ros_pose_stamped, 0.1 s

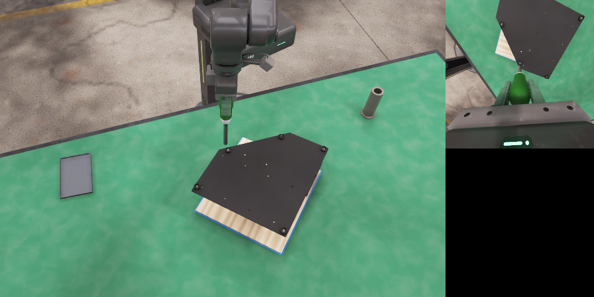R 447 -344 326, -1 0 -100, 82 -57 -1, 36. Camera 996 -699 1057, -49 31 -81, 53 85 0
pose: {position: {x: 0.4466, y: -0.3442, z: 0.3258}, orientation: {x: -0.885, y: -0.465, z: 0.004, w: 0.003}}
gripper: {position: 0.0361}

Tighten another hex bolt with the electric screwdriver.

pose: {position: {x: 0.4473, y: -0.3440, z: 0.3268}, orientation: {x: -0.885, y: -0.465, z: 0.004, w: 0.002}}
gripper: {position: 0.0262}
